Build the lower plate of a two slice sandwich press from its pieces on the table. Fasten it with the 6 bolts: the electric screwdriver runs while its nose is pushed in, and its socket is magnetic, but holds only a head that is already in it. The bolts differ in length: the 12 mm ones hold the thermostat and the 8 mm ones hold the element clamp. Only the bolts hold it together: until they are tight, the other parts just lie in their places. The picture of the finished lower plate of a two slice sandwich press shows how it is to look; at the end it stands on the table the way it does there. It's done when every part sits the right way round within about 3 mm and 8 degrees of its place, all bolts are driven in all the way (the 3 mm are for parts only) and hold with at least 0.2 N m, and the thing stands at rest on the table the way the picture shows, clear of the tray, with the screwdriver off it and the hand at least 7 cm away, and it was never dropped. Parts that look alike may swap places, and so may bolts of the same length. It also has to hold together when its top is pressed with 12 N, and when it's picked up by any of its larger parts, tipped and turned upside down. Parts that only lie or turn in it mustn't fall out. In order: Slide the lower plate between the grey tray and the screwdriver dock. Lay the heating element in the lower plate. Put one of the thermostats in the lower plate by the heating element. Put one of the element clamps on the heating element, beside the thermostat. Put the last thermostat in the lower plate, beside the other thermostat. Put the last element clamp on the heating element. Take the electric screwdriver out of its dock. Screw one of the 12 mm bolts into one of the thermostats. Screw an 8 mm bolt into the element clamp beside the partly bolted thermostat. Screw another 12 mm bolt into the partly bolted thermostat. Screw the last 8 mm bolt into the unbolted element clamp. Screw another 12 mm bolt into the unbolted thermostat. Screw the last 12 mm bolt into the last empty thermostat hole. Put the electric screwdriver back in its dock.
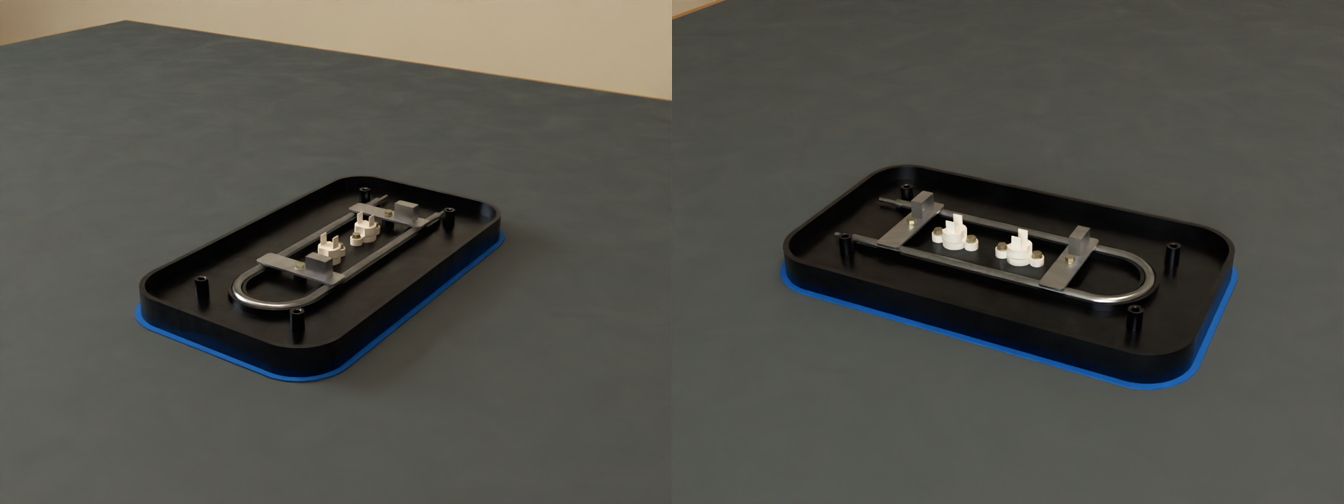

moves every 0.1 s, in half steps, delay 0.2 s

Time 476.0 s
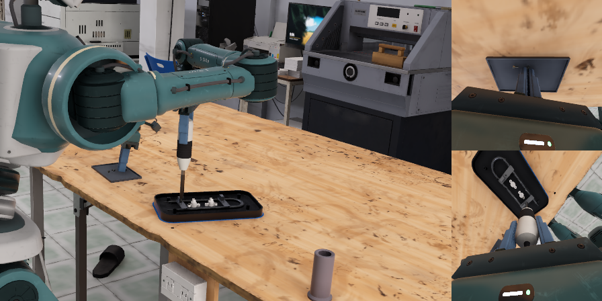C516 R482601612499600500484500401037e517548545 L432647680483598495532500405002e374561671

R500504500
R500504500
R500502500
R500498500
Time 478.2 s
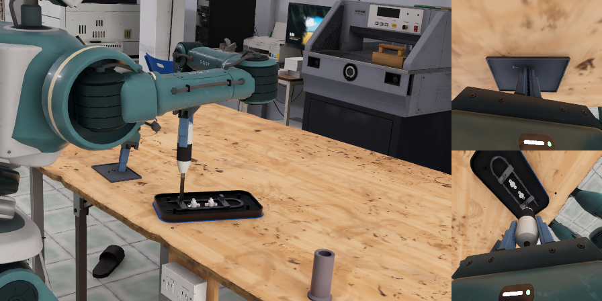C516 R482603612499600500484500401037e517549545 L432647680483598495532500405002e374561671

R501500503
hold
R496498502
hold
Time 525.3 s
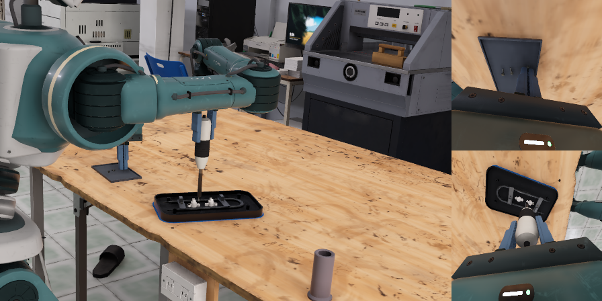C516 R492601615499600501432500426037e518554544 L433647683506598483593501538002e361570669

hold
hold
hold
hold
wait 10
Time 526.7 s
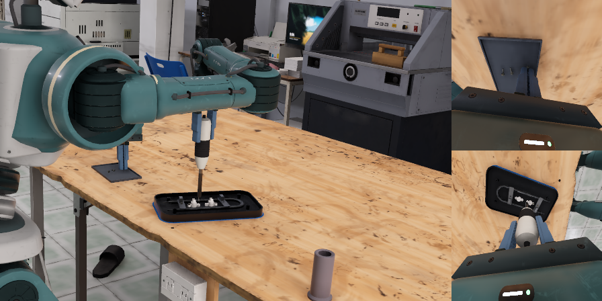C516 R492601615499600501432500426037e518554544 L433647683506598483593501538002e361570669

hold
hold
hold
hold
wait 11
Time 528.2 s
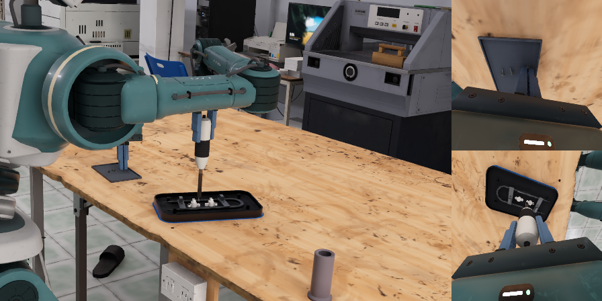C516 R492601615499600501432500426037e518554544 L433647683506598483593501538002e361570669

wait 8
R498500499
R497504498
R497508498
R500508500
R500506500
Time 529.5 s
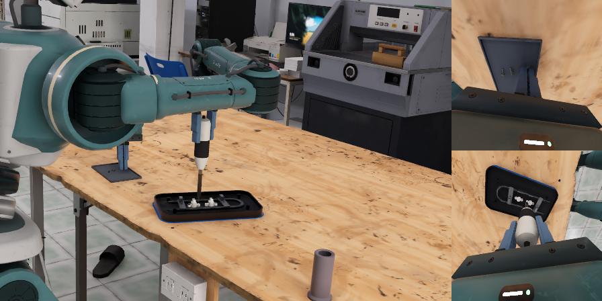C516 R492601615499600501432500426037e518554544 L433647683506598483593501538002e361570669

R500504500
R500498500
hold
hold
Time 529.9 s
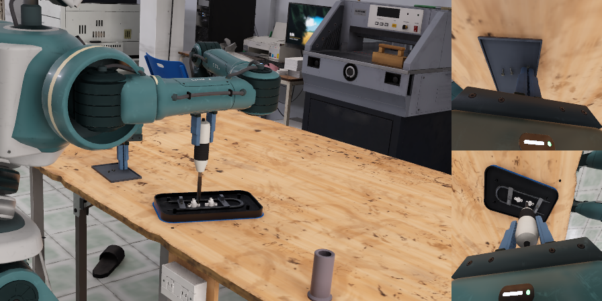C516 R492603614499600501432500426037e518555544 L433647683506598483593501538002e361570669

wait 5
R501498503
R499500504
R498500503
R496500499
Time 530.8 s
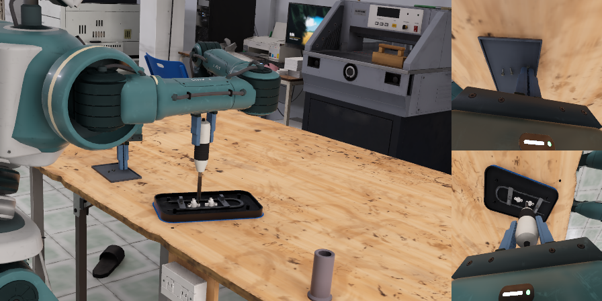C516 R492603615499600501432500426037e518555544 L433647683506598483593501538002e361570669

R498500496
hold
R502500497
R502502497
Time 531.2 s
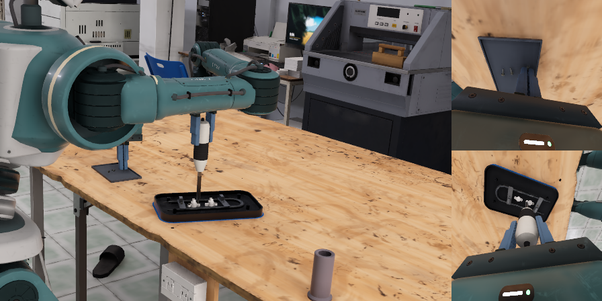C516 R492603615499600501432500426037e518555544 L433647683506598483593500538002e361570669

R504500498
R504500501
R505500503
hold
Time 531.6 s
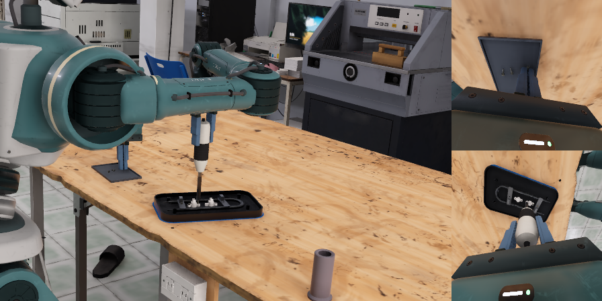C516 R492603614499600502432500426037e518555543 L433647683506598483593500538002e361570669

R499498504
R497500505
R496500502
R497500501
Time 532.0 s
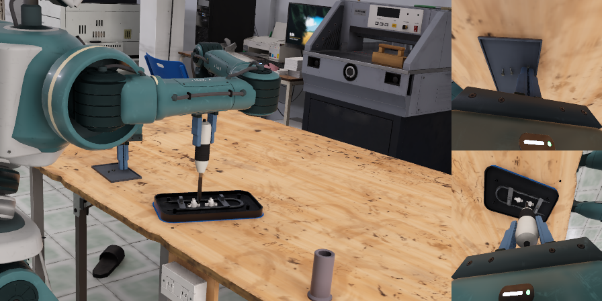C516 R493603615498600501432499426037e518555544 L433647683506598483593501538002e361570669

R498500499
R498502499
hold
R500500500
